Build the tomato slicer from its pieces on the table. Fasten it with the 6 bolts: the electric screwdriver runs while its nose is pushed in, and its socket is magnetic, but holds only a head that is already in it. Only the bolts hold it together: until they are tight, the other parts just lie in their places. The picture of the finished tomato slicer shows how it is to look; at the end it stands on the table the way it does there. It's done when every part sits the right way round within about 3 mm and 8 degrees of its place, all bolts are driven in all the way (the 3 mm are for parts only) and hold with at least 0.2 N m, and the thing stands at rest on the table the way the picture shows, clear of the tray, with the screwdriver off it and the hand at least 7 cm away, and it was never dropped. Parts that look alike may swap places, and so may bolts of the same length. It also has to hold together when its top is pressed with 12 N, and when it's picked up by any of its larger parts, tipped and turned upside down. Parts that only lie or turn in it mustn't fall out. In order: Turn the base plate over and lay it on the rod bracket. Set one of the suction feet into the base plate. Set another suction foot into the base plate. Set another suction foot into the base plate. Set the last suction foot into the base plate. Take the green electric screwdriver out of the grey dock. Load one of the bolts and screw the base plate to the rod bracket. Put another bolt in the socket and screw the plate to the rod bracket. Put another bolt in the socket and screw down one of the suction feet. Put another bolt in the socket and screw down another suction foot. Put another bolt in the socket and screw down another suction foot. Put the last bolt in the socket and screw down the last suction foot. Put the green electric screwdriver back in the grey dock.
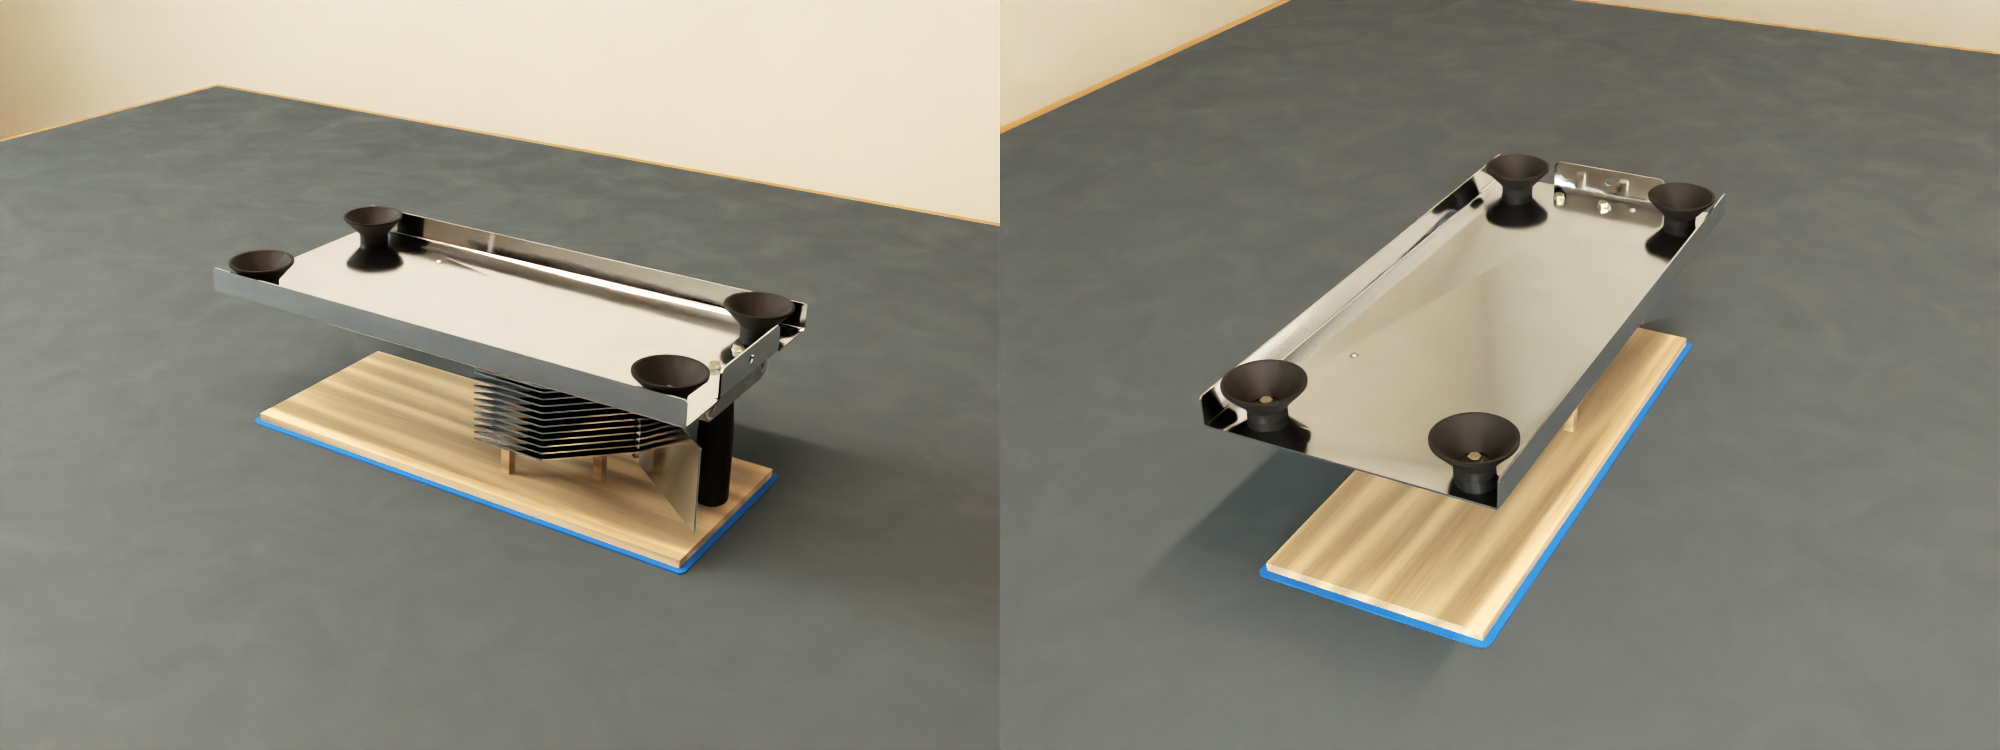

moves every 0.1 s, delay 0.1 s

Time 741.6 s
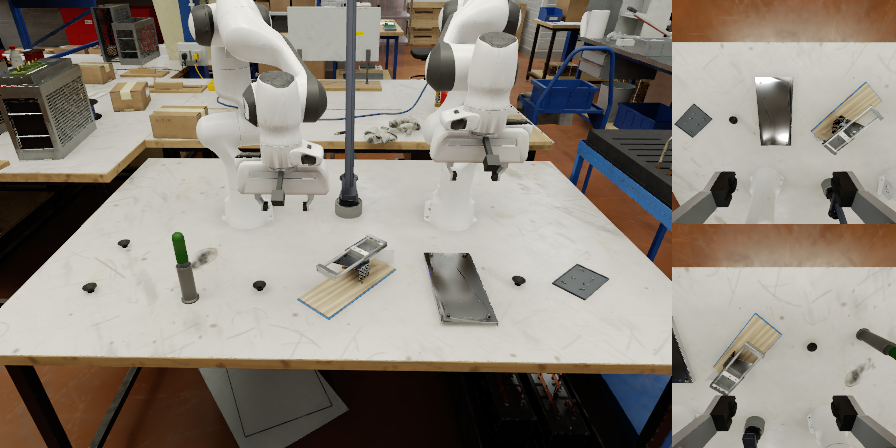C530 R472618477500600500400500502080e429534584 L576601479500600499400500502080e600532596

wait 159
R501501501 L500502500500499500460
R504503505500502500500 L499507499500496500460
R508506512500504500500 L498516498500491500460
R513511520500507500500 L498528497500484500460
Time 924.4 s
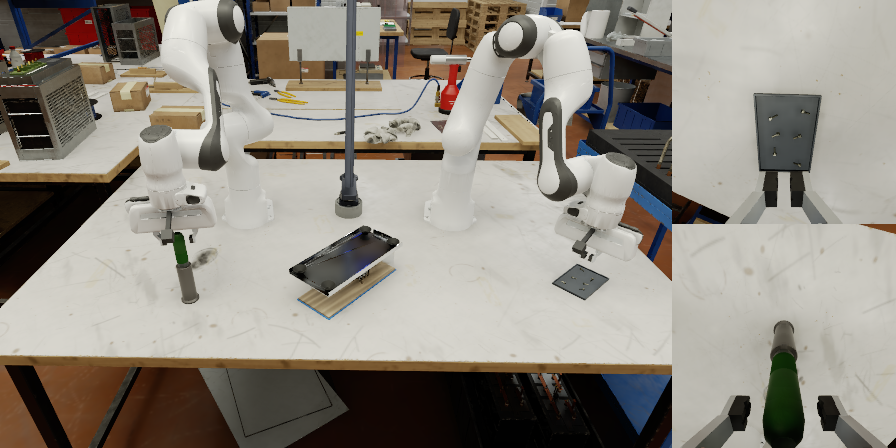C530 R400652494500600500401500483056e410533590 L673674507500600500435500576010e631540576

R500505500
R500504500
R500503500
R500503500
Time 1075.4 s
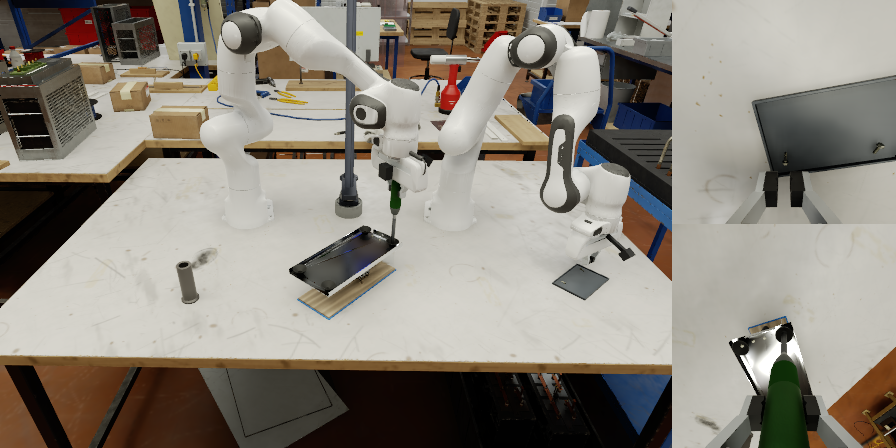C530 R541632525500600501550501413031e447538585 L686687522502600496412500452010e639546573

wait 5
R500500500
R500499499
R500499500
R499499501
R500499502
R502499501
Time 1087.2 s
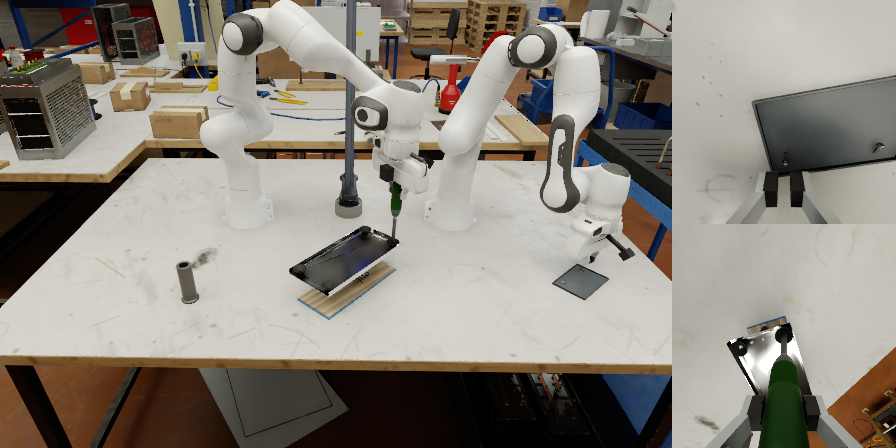C530 R542634525499600500550500413031e448538584 L686687522502600496412500452010e639546573

hold
R500506501
hold
hold
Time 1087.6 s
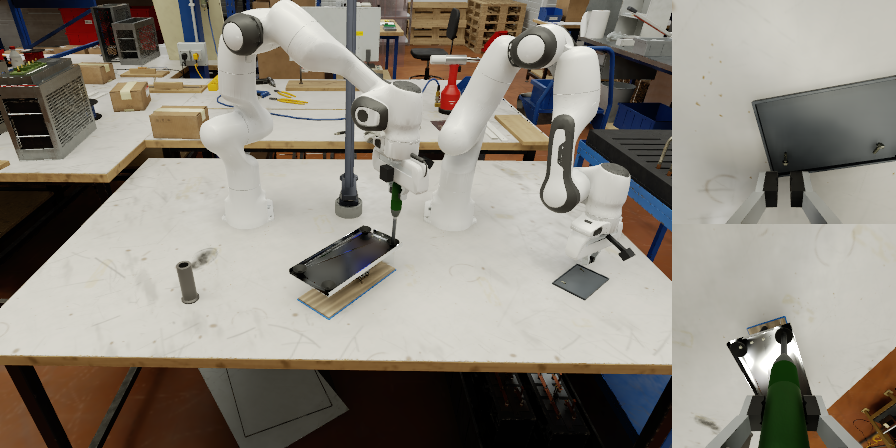C530 R542634525499600500550500413031e448538584 L686687522502600496412500452010e639546573

hold
hold
hold
hold
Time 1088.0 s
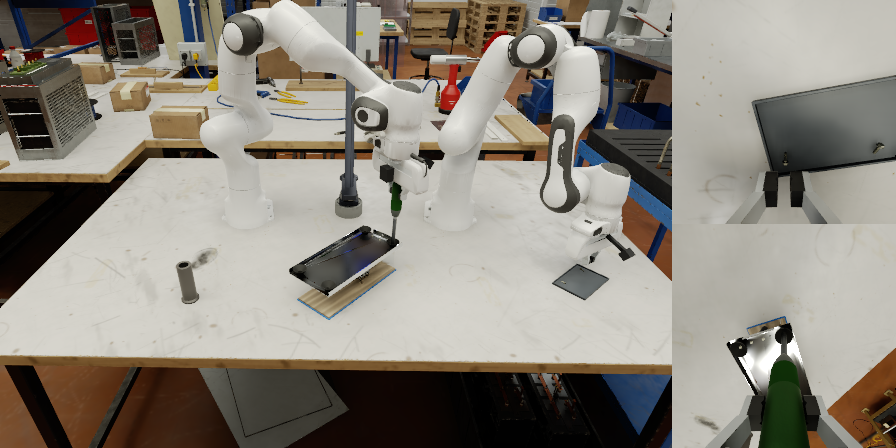C530 R542634525499600500550500413031e448538584 L686687522502600496412500452010e639546573

hold
hold
R499506501
hold
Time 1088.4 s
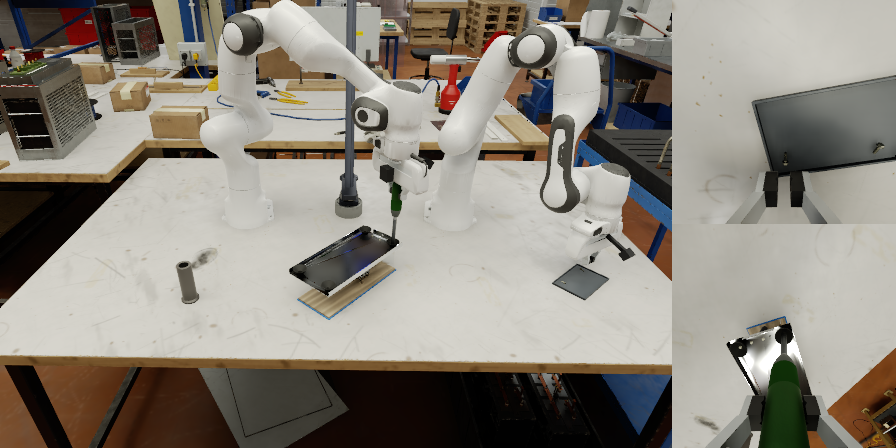C530 R542634525499600500550500413031e448538584 L686687522502600496412500452010e639546573

L500502500500501500500
L499507499500503500500
L498512499500505500500
R500506501 L498514499
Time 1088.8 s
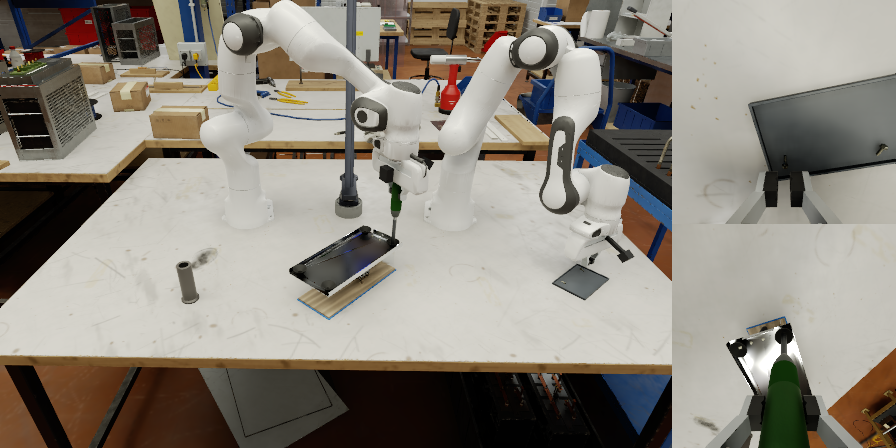C530 R542634525500600500550500413031e448538584 L685689522502600496411500455010e640546572

L499513500500502500500
L500509500
Re499501495 L500506500
R500506501 L500504500
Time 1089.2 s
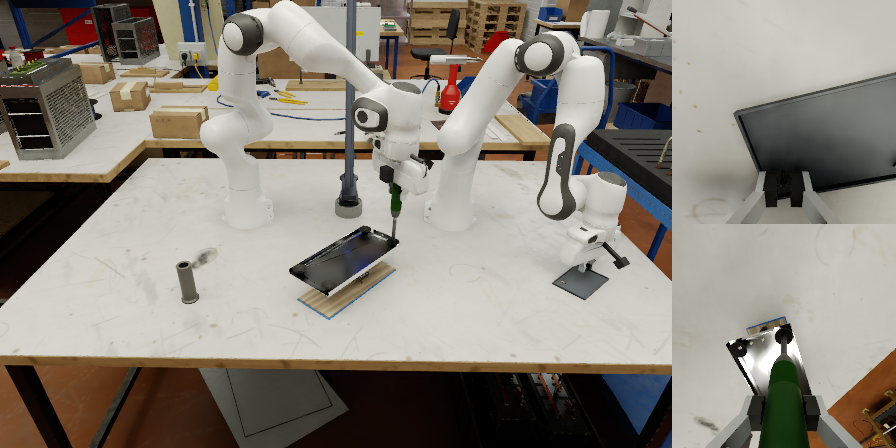C530 R542634525500600500550500413031e448538584 L685694522502600496410500457010e644550569

L500504500
R500506501
L500501499
L501501500
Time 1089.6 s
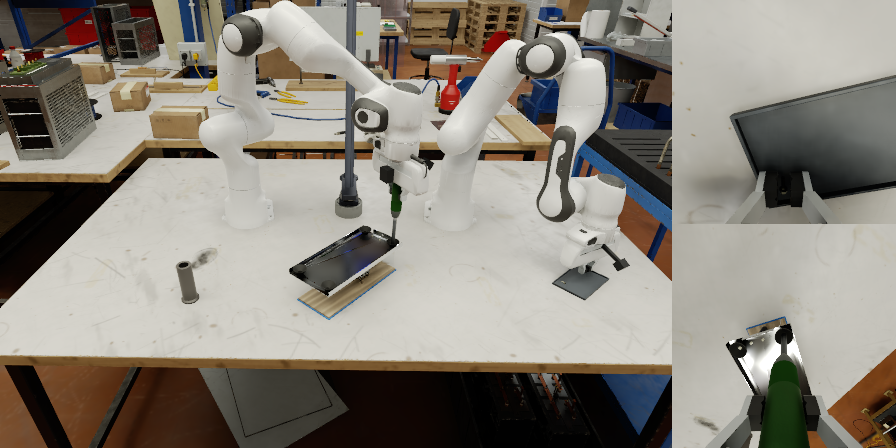C530 R542635525499600500550500413031e447538583 L685695522502600496410500457010e644551568

R499506501
L500501500
L500501500500500500490
hold
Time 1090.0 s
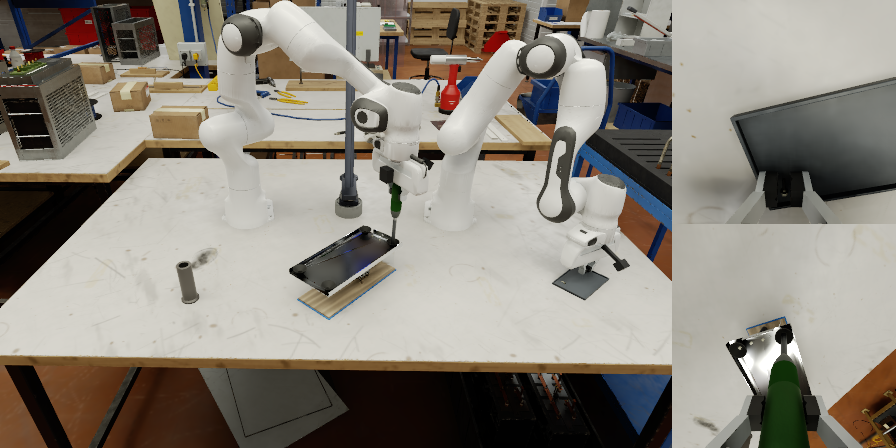C530 R542635525500600500550500413031e447538583 L685696522502600496410500457010e645551568

hold
hold
hold
hold
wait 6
